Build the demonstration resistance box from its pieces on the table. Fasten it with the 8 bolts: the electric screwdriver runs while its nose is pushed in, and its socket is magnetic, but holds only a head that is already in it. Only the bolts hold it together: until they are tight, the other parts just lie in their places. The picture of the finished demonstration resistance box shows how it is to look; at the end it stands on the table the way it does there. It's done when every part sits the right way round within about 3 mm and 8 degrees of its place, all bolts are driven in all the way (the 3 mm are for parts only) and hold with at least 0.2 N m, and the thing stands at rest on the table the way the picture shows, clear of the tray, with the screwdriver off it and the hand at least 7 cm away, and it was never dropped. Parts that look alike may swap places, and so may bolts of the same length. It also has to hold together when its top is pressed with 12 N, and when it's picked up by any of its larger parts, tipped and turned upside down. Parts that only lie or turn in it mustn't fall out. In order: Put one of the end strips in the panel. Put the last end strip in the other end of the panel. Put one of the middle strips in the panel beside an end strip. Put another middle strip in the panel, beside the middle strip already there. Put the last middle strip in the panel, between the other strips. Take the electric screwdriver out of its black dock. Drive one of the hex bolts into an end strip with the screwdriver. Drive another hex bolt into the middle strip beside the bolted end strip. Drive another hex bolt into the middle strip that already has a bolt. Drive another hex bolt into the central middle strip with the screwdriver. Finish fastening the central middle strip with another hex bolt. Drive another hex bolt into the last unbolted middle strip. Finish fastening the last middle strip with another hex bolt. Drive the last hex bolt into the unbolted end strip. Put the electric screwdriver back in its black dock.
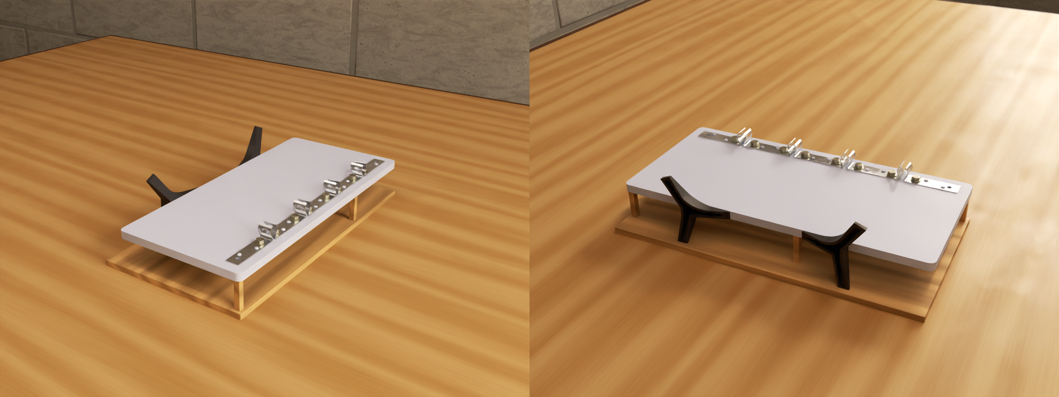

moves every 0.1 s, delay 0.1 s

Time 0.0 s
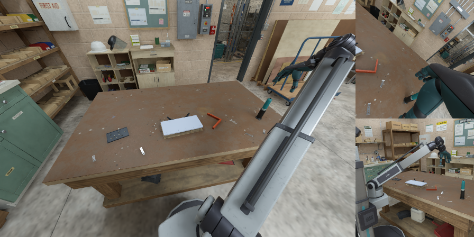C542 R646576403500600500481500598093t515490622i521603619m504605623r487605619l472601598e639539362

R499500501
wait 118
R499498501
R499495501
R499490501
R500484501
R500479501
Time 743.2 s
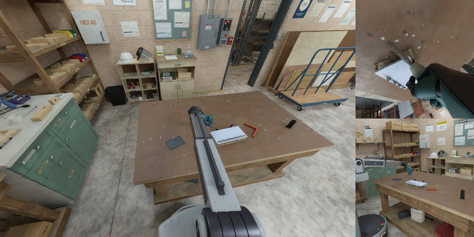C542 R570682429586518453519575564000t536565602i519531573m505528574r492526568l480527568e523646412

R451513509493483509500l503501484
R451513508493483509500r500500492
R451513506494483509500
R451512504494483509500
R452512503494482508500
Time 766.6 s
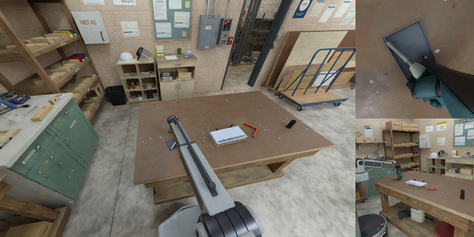C542 R513712411574546452472587540000t536565601i519532573m505528574r491526568l480527568e493658404

R498500497
hold
hold
Rt498502499l503501484
R498500499
R498500500
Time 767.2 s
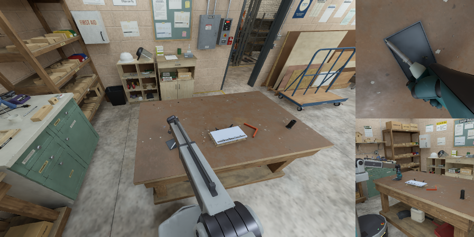C542 R513712410574546451472587540000t536565602i519532573m505528574r492526568l480527568e493658403

R499500501
R500500501i502499495r500499493
R501499502
R501499502
hold
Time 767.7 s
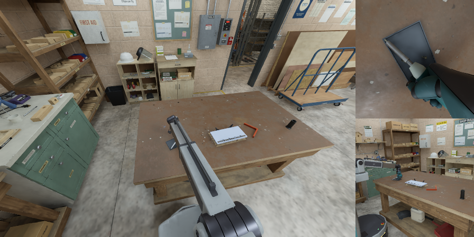C542 R513712411574546452471587540000t536565602i519532574m505528574r492526568l480528568e493658404

hold
hold
Rr500500493
hold
Ri501499494
hold
hold
hold
Rl502500485
hold
hold
Rr499501493
Ri500498494
hold
hold
hold
Rr500500493
Rl503500484
hold
hold
Ri501499495
Rt499503498r501500493
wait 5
Rr500500493
hold
Rt498502499
hold
hold
Ri502499494
hold
Rr499500493
hold
hold
Ri501500494l502500485
hold
Rr500500493
hold
Rt498503499
hold
Ri500499495
hold
Rr501500493
R501499501
R502499502l503501484
R503498503501500500500
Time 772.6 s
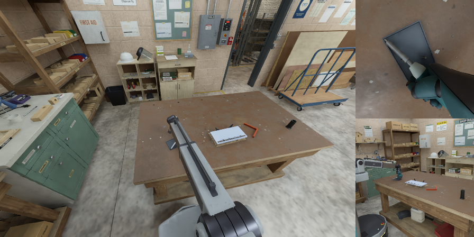C542 R513712412575546452472587540000t536565602i519532574m505528574r492526568l480527568e493658404

R504493504502500499500
R505488506502500499500
R506482507503500498500r500500493
R506480506504500497500
R504483504504500497500
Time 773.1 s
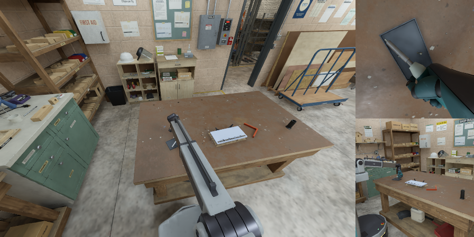C542 R516705414576546454475586544000t536565602i519532574m505528574r492526568l480528568e494653405

R502489503
Ri501498494
Rr499500493
hold
Rl502500485
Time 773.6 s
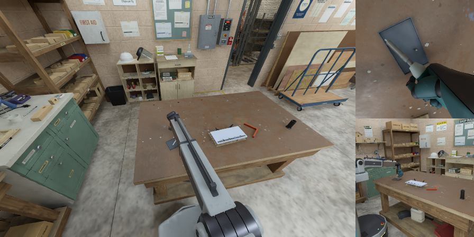C542 R516703415577545455476586545000t536565602i519531573m505528574r491526568l480527568e494651404

Rt498502499
hold
hold
Rr500500493
Rt498502498
hold
hold
Rr501500493
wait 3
Rt498502500
hold
Ri502499495
hold
Rr500500493
hold
hold
Ri501499494
hold
Rt498503498r499500493l503500484
hold
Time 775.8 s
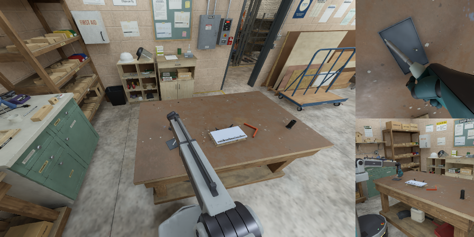C542 R516703415577545455476586545000t536565601i519531574m505528574r491526568l480527568e494651404

hold
hold
hold
Ri500499494
hold
Rr500500493
hold
hold
hold
Rr501500493
hold
Ri501499494l502500485
hold
Rt499503499
hold
hold
hold
Rr500500492
hold
hold
Rt498502499r499500493l503501485
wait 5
Rr500500493
hold
Rl502500485
Ri502499495
R501499501
R505497502501501500500
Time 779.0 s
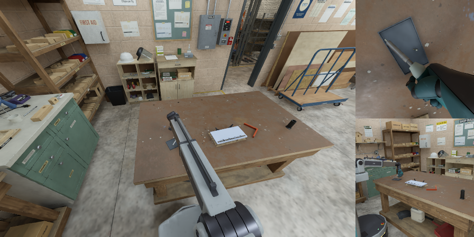C542 R516703415577545455476586545000t536565602i519531574m505528574r491526568l480527568e494651405

R512495503502502498500
R521492505503505496500r501501493
R530489507503507494500i501499494
R539486508504509492500
R546484509505510491500t498503498
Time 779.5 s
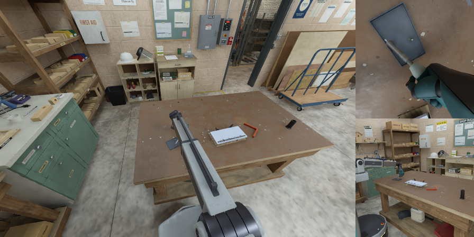C542 R527699417576541450487585550000t536565602i520532574m505528574r492526568l480527568e502649408

R549483508506511490500
R549483506505511489500i500499494
R549483504505510489500r500500493
R550483504505510489500t498502499
R550483502505510489500r499500493
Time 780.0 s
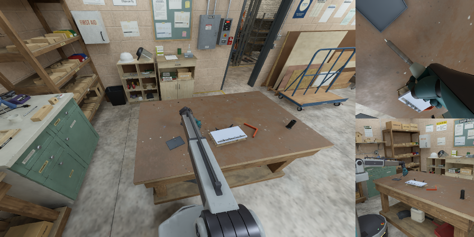C542 R553690420572532439514580559000t536566601i519532573m505528574r492526568l480527568e520645413

R549484501505510488500
R549484499505510488500
R549484498505510488500l503501484
R550484496506510488500
R550485494506510487500
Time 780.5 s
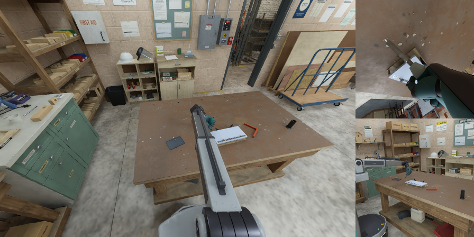C542 R579681420565524427542568560000t536566601i519532573m505528574r491526568l480528568e539644416

R550486492505510487500
R549487491504510487500
R548487489505510487500
R548487488505509486500i501499495
R549488486504509486500
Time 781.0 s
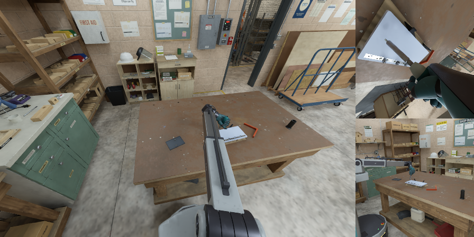C542 R608673414553517417570547554000t536566601i519532573m505528574r491526568l480528568e560645416

R548489485504509486500l502500485
R546491485504508486500r500500493
R541494485504507487500
R532499488503506490500
R522502491502504493500
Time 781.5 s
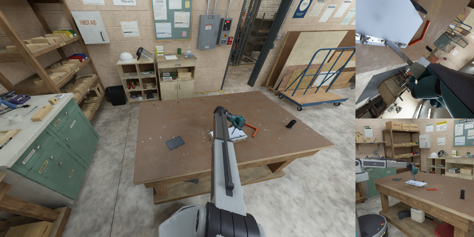C542 R630669406543512410586525544000t536565601i519532573m505528574r491526568l480527568e579649415

R512504496501502496500t498501500
R504505499
Ri501498495
Rr501500493
Rt498502499
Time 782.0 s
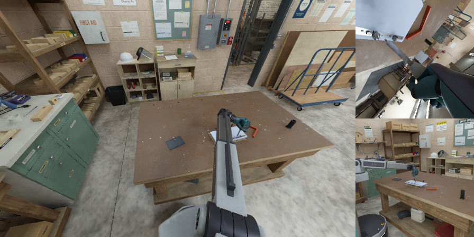C542 R633671405542510410588522543000t536565602i519531574m505528574r492526568l480527568e582652414

hold
hold
Rr500500493
hold
hold
Ri501499495
Rt498503498
hold
Rr499500493
hold
hold
hold
Ri501500494
Rr500500493
hold
Rl503501484
hold
Ri501499495
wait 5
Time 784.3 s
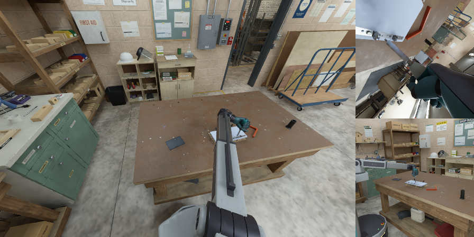C542 R633671405542511410588522543000t536566602i519532573m505528574r491526568l480527568e582651414

Rl502500485
Rr501500493
hold
Rt499503499
Rr500500493
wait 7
Rr499500493
hold
hold
Rt498502499
Ri501498495
hold
hold
hold
hold
Rr500500494
hold
hold
hold
Ri500499495
hold
Rt497503498r501500494
Rl503501484
Ri501499495
hold
hold
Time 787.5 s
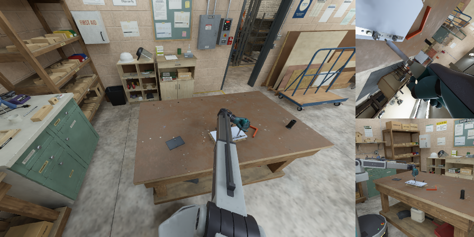C542 R633671405542511410588522543000t535566601i519531574m505528574r492526568l480528568e582651414

Rt498502499
Rr500500493
Rl502500485
Rr499500493
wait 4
Rt499502499
R499500500
R499502500
R499504501
